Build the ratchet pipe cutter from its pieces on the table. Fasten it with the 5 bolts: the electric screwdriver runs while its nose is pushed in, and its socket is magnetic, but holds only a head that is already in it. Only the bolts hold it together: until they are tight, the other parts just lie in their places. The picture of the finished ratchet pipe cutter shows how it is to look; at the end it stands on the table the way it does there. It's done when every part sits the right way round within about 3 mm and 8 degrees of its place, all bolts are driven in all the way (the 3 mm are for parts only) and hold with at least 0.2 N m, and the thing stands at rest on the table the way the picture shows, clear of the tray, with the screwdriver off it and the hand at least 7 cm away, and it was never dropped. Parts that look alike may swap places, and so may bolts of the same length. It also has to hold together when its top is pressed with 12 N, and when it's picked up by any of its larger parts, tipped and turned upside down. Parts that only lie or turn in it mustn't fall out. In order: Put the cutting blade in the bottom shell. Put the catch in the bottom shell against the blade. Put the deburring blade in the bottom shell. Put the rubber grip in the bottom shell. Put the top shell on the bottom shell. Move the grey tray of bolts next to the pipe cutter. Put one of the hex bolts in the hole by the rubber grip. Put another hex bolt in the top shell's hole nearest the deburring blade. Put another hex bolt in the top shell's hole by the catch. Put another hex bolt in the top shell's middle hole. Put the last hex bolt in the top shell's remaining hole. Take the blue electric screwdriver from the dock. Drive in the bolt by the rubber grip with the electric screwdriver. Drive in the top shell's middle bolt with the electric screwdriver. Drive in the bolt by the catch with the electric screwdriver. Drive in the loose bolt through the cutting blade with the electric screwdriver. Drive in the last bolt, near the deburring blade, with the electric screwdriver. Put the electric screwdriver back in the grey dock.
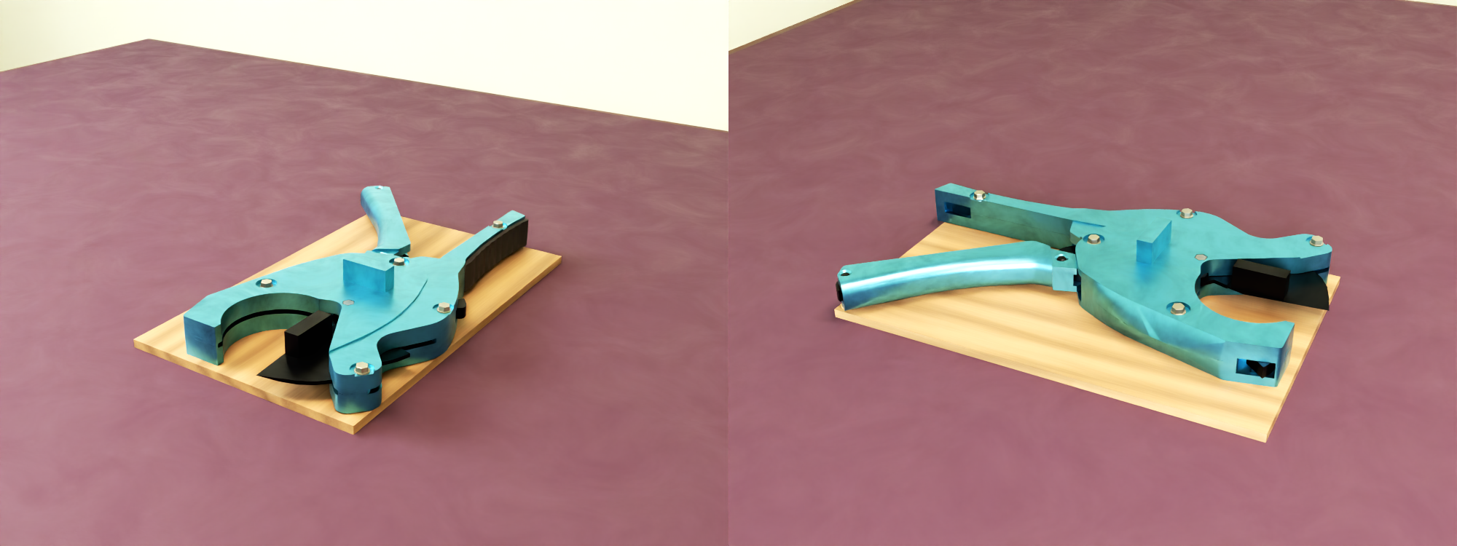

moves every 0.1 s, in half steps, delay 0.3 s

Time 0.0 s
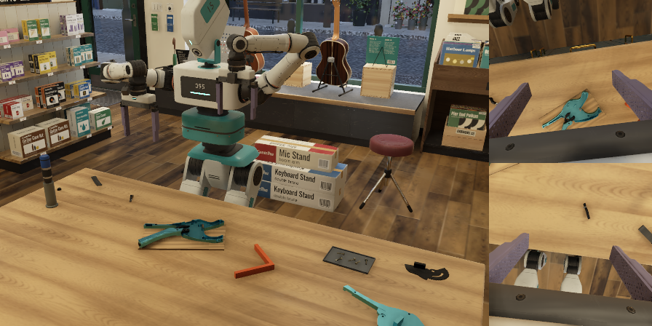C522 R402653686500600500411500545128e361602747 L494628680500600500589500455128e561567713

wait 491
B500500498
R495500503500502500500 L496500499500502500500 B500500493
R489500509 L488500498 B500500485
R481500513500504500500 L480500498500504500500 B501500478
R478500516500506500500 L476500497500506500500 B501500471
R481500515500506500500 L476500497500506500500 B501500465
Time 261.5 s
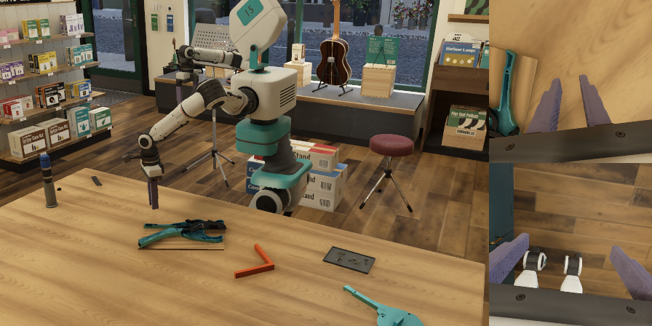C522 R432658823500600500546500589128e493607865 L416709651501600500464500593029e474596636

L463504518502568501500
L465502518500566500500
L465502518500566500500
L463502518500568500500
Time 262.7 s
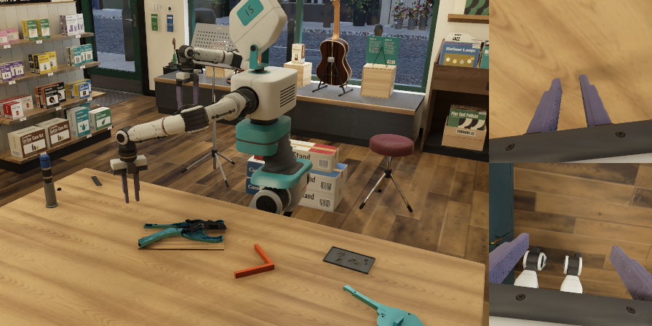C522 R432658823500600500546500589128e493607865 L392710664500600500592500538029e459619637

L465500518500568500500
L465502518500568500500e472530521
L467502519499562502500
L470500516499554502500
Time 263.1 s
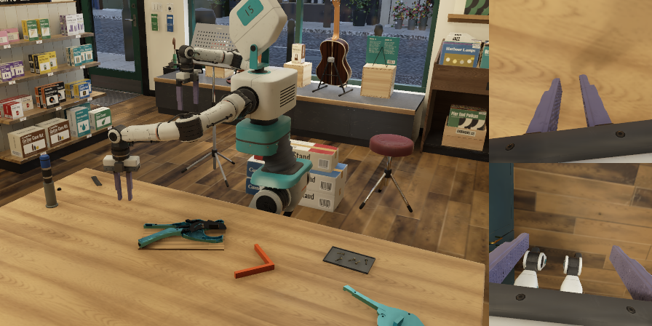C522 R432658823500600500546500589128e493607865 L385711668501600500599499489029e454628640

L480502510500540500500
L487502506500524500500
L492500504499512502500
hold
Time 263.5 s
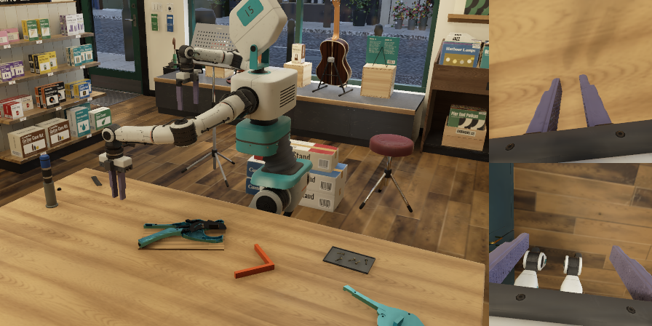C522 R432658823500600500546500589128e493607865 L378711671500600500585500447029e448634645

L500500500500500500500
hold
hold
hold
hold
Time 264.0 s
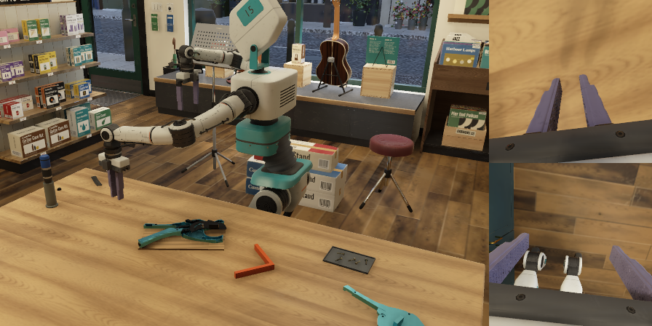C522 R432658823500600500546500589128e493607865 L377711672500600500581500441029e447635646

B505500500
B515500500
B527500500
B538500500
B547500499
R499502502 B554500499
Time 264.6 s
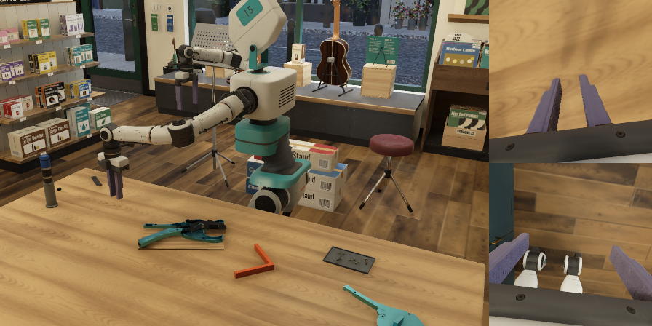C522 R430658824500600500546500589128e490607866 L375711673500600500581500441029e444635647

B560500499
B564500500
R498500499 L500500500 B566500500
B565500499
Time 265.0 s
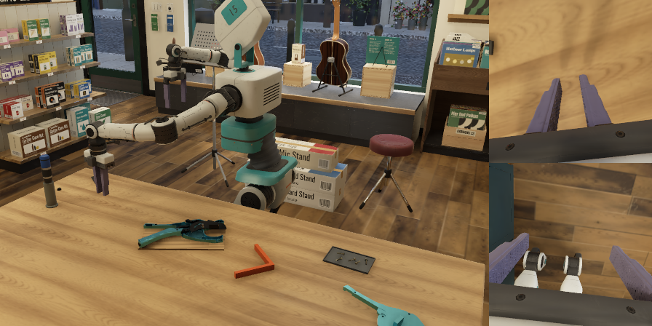C522 R413658833500600500546500589128e473607875 L357711682500600500581500441029e427635656

R500500500 L500500500 B562500499
B557500500
B551500500
B543500499
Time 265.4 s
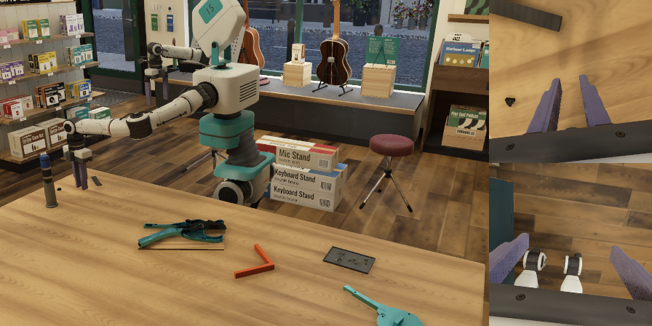C522 R387659846500600500546500589128e448607888 L331711695500600500580500441029e401635669

B533500499
B522500500
B510500500
hold
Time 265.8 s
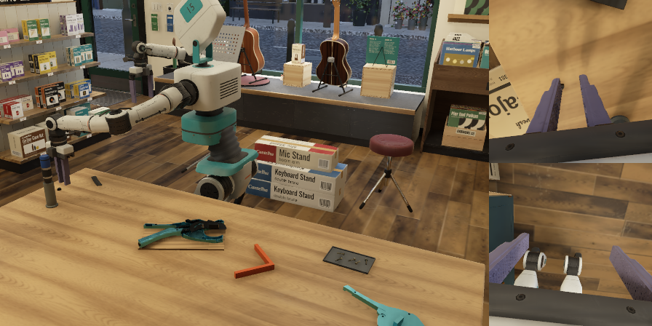C522 R367659857500600500546500589128e428607898 L311711706500600500580500440029e381635680

hold
hold
hold
hold
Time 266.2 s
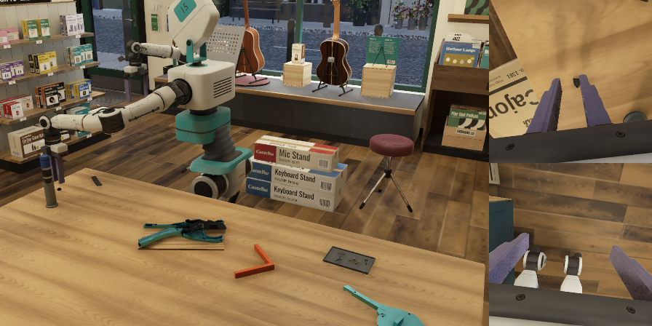C522 R361659860500600500546500589128e423607901 L305711709500600500580500440029e375635683

hold
hold
hold
hold
hold
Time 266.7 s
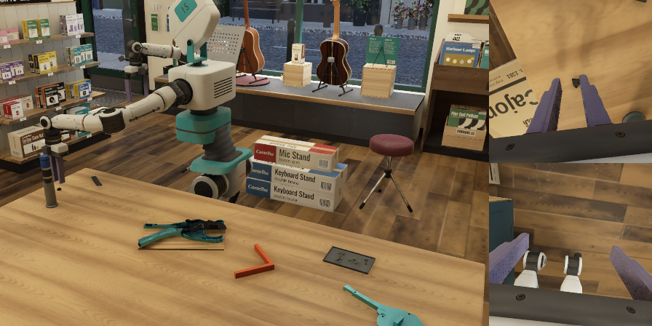C522 R362659860500600500546500589128e423607901 L306711708500600500580500440029e376635682

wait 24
L500500500500500500503
L501504498
L502510492
L502516488500500500497
L502518488
L503520490
L503518490
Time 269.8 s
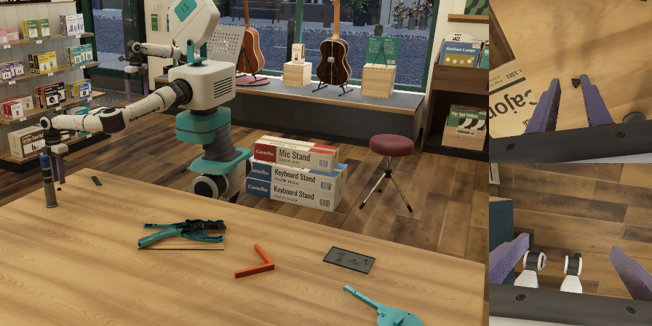C522 R362659860500600500546500589128e423607901 L306712708500600500580500440032e376635682

L502514494
L501510498
L500506500
hold
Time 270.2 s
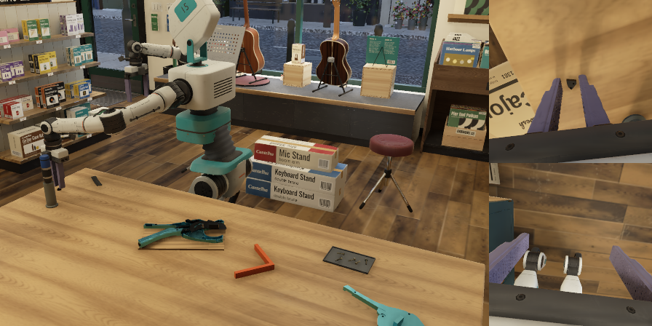C522 R362659860500600500546500589128e423607901 L306716706500600500580500440027e376636682

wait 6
L500502500
hold
L500502500
hold
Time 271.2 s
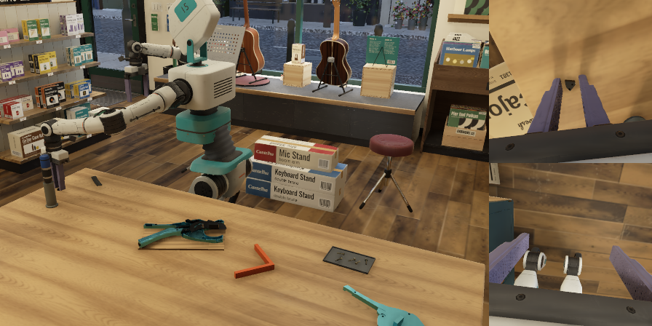C522 R362659860500600500546500589128e423607901 L306717705500600500580500440027e376636682

hold
hold
hold
L500500500500500500473
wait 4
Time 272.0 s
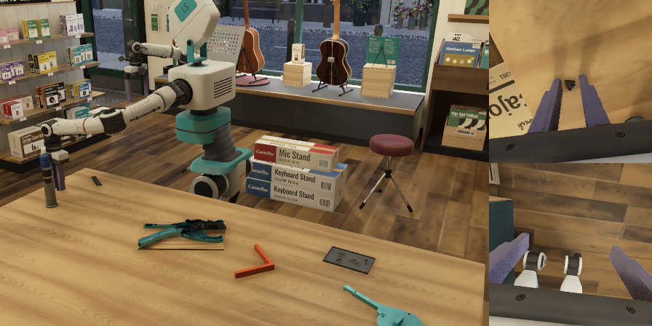C522 R362659860500600500546500589128e423607901 L306718705500600500580500440027e376636682

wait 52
L500498500
L499496502
L499492502500498500500
L502490501500496500500
L510488503500488500500
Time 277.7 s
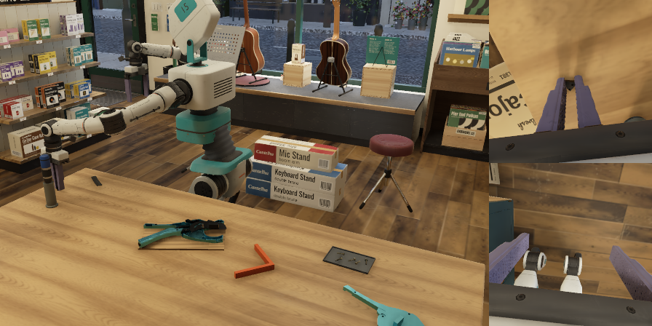C522 R362659860500600500546500589128e423607901 L306718705500600500580500440014e376636682

L519486506500476500500
L529490509500460500500
L537494510500448500500
L541496509501440498500
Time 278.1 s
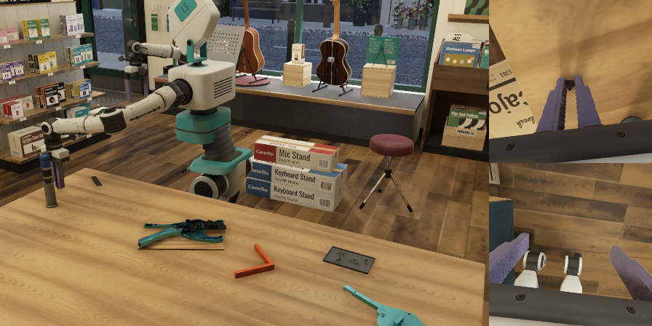C522 R362659860500600500546500589128e423607901 L307716706500600500583500444014e377635681

L542494507503436499500
L542494505502434501500
L543494503500434500500
L540494500501434498500
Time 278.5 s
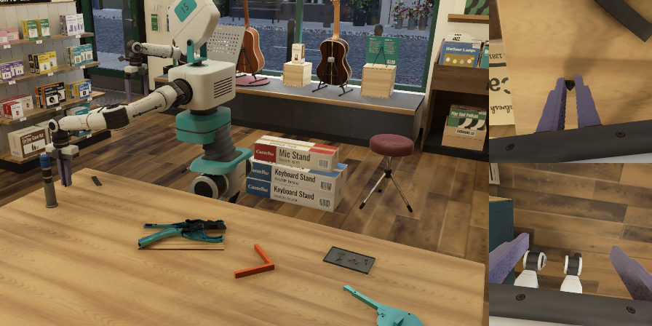C522 R362659860500600500546500589128e423607901 L315714707500600499597500478014e381630678

L539494496501434498500
L536494493500434500500
L537494491500436500500
L533492488500436500500
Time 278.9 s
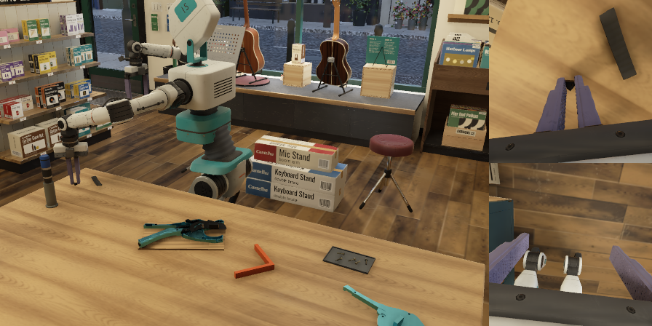C522 R362659860500600500546500589128e423607901 L324713708500600500596500527014e386622674

L530492484502434501500
L529492482502434501500
L528494479500434500500
L526496477501434498500e523478495
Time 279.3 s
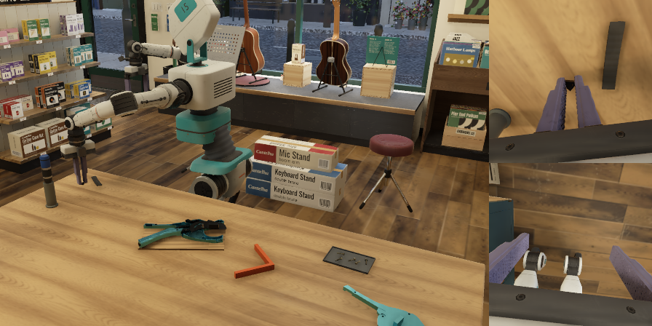C522 R362659860500600500546500589128e423607901 L331711706500600499572500569014e392614672

L526496472501436498500
L523494467500436500500
L520494462498436499500
L519494460498434499500
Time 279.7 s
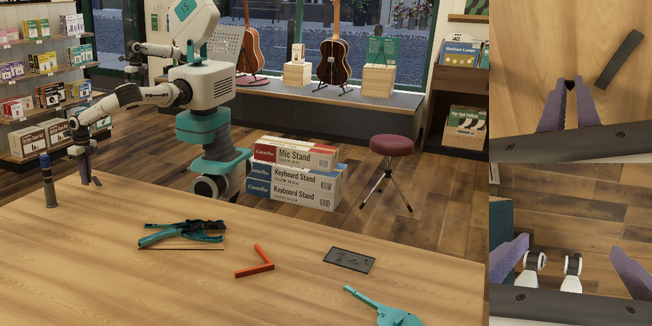C522 R362659860500600500546500589128e423607901 L338710702500600500530500595014e397608671

L518494455500434500500
L516494455500436500500
L513494452500436500500
L513494447498434499500
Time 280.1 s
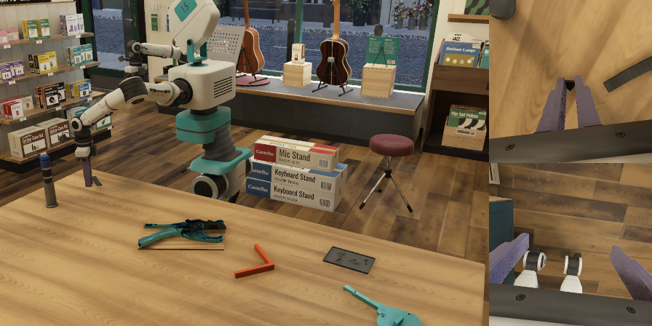C522 R362659860500600500546500589128e423607901 L342709694500600499481501598014e402602671

L511494445498436499500
L510494449500442500500e516492501
L508496454500450500500
L505496466498462499500
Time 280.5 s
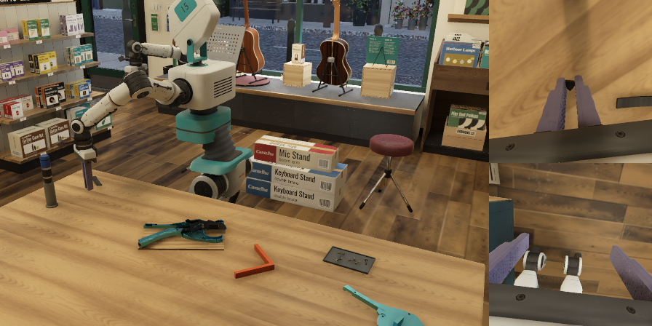C522 R362659860500600500546500589128e423607901 L345707683500600500437501577014e405596672

L505498478498476499500
L502500488500488500500
hold
hold
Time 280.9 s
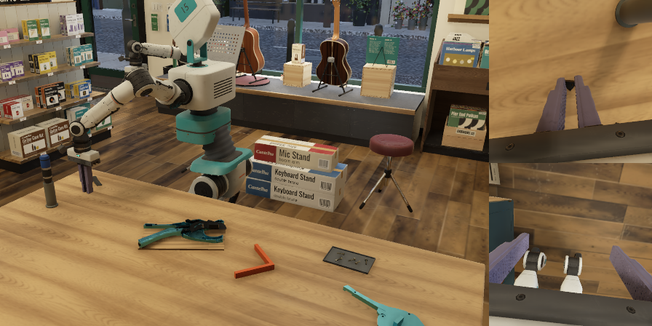C522 R362658860500600500546500589128e423607901 L347706674501600500412501548014e408595672

hold
hold
hold
hold
hold
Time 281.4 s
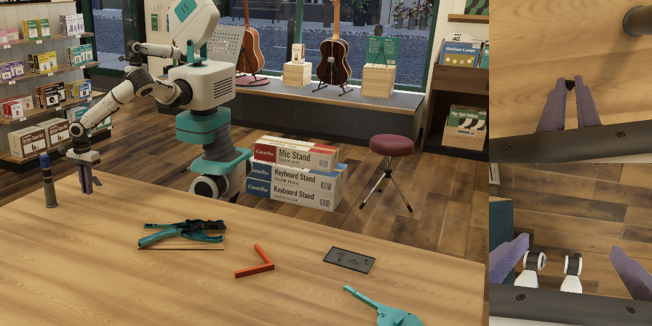C522 R362659860500600500546500589128e423607901 L347706672501600500410501543014e408595672

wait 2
B497500500
B491500500
B484500500
B476500500
B469500500
B462500501
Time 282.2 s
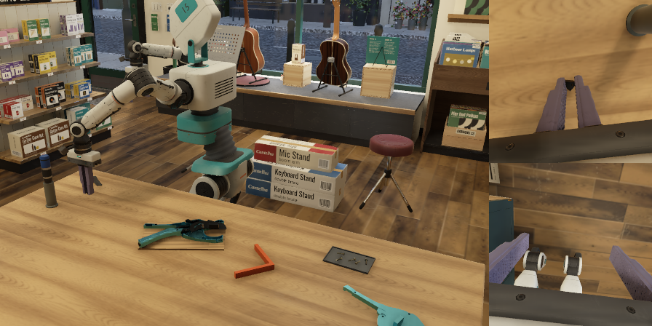C522 R364659859500600500546500589128e424607900 L349706671501600500410501543014e409595671

L503500499 B456500501
B450500500
B445500500
B441500501
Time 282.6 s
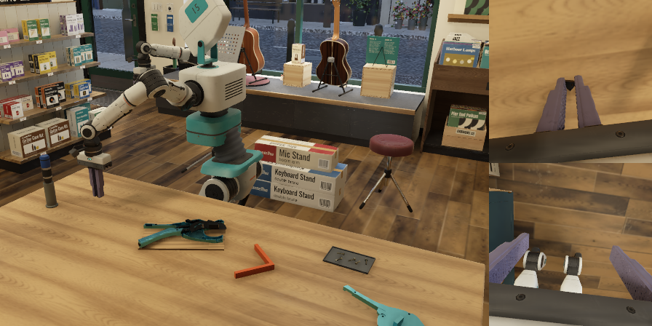C522 R377659852500600500546500589128e436607894 L362706664501600500410501543014e421595665

B437500501
B434500500
B431500500
B429500501
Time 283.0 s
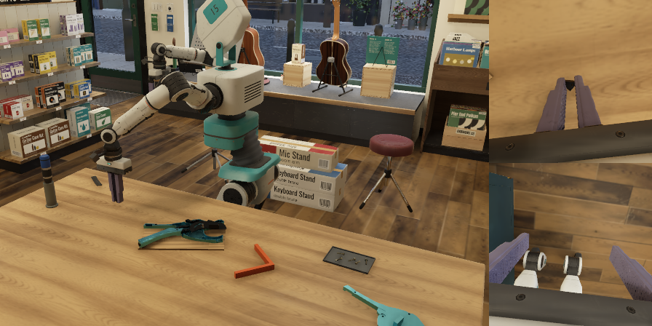C522 R398659841500600500546500589128e456607883 L385706653501600500410501543014e442595655

B429500501
B429500501
B429500501
B430500501
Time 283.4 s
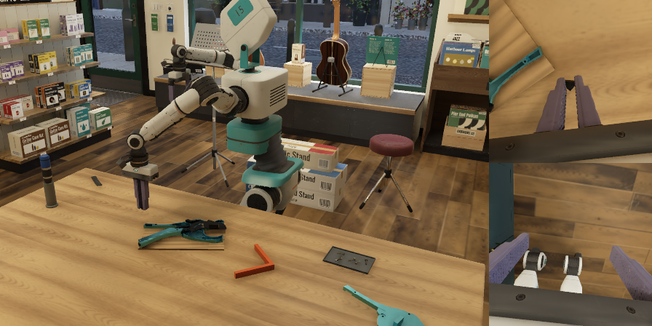C522 R426659827500600500546500589128e483607870 L412706639501600500410501543014e469595641

B433500500
B436500500
B440500500
B444500501
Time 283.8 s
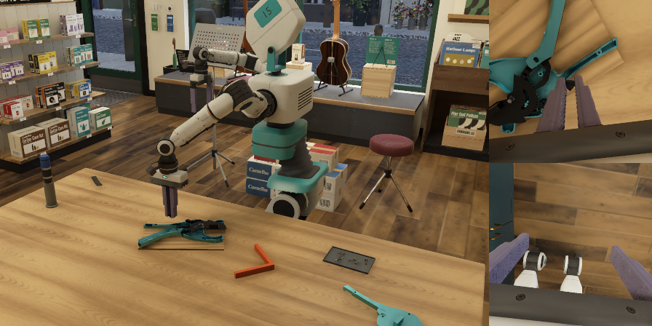C522 R453658812500600500545500589128e510607856 L440706625501600500410501543014e497595627

L500500500 B449500501
B455500501
B461500500
L497500501 B467500500
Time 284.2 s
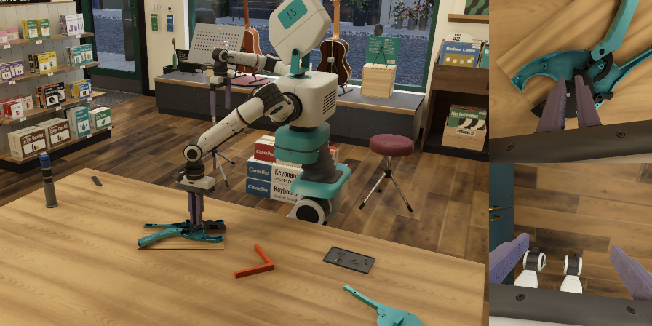C522 R476658801500600500545500589128e534607844 L463706613501600500410501543014e521595615

B474500500
B482500500
B489500500
hold
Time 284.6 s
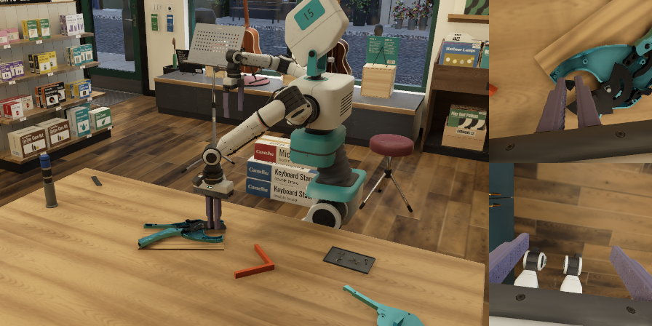C522 R491658793500600500545500589128e550607836 L478706606501600500409501543014e537595607

hold
hold
hold
hold
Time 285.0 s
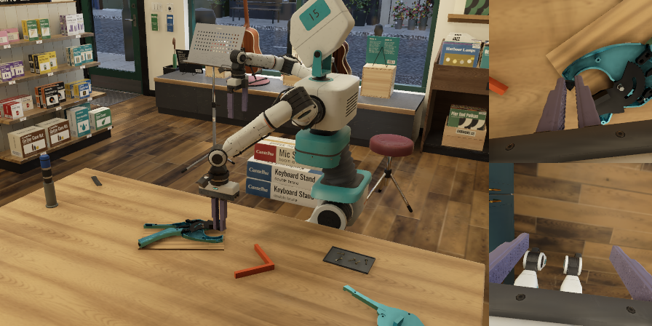C522 R494658792500600500545500589128e555607833 L481706604501600500409501543014e542595604

hold
hold
hold
hold
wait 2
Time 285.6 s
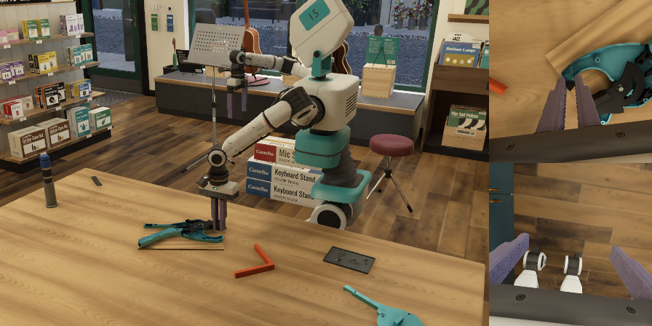C522 R494659792500600500545500589128e554607833 L481706604501600500410501543014e542595605

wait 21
L500502500
L501504498
L499510496
L499514491
L501518490
L501518490
L501516492
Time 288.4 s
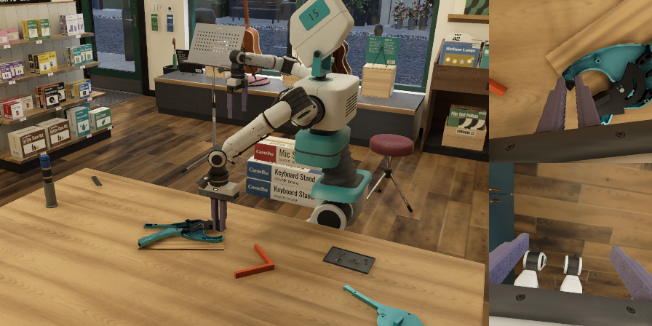C522 R494659792500600500545500589128e554607833 L481707604501600500410501543014e541595604

L500512494499498502500
L499508497
hold
hold
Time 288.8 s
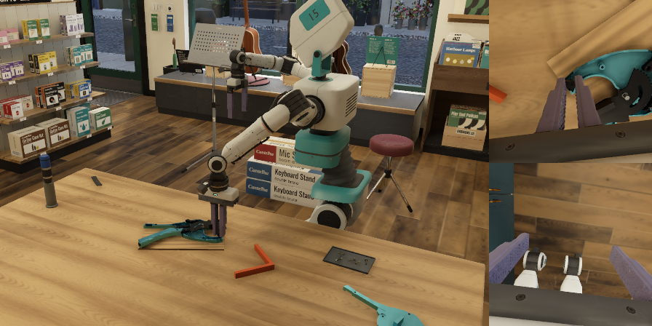C522 R494659792500600500545500589128e554607833 L481711602501600500409501543014e540597604

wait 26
L501500498
hold
hold
hold
hold
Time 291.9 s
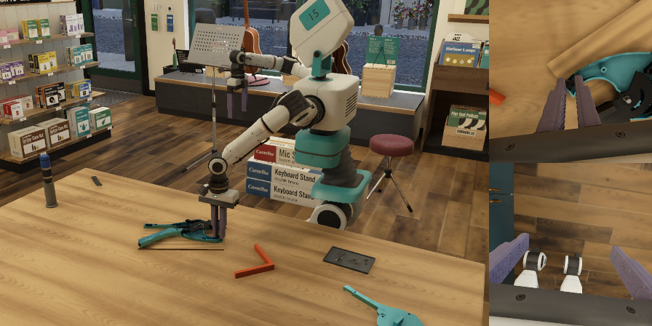C522 R494659792500600500545500589128e554607833 L481712601500600500409500542014e540597604

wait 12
R500502500 L501502498
R500508500 L501506498
R500512500 L500510500e500514500
R500510500 L499510502
R500498500 L500500500
hold
L501496498
